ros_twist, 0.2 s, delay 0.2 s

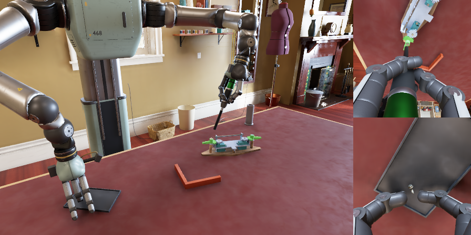R 446 -263 771, 2 7 -100, 100 -7 2, 13, tips 0 -16 129, 23 102 129, 0 15 131, -23 103 129. L 477 346 995, 3 -41 -91, 100 1 3, 22, tips 0 9 145, 23 5 140, 0 -31 148, -23 3 141. Base. Camera 1124 -318 1256, -79 50 -35, 54 84 -2

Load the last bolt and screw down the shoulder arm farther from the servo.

right_twist: {linear: {x: -0.003, y: 0.002, z: -0.010}, angular: {x: 0.01, y: 0.02, z: 0.02}}
right_gripper: {position: 0.013}
right_thumb: {thumb_x: 0.000, thumb_y: 0.000, thumb_z: 0.000}
right_index: {index_x: 0.000, index_y: 0.000, index_z: 0.000}
right_middle: {middle_x: 0.000, middle_y: 0.000, middle_z: 0.000}
right_ring: {ring_x: 0.000, ring_y: 0.000, ring_z: 0.000}
left_twist: {linear: {x: -0.002, y: 0.001, z: 0.001}, angular: {x: 0.00, y: 0.00, z: 0.00}}
left_gripper: {position: 0.007}
left_thumb: {thumb_x: 0.000, thumb_y: 0.000, thumb_z: 0.000}
left_index: {index_x: 0.000, index_y: 0.000, index_z: 0.000}
left_middle: {middle_x: 0.000, middle_y: 0.000, middle_z: 0.000}
left_ring: {ring_x: 0.000, ring_y: 0.000, ring_z: 0.000}
cmd_vel: {linear: {x: 0.000, y: 0.000}, angular: {z: 0.00}}
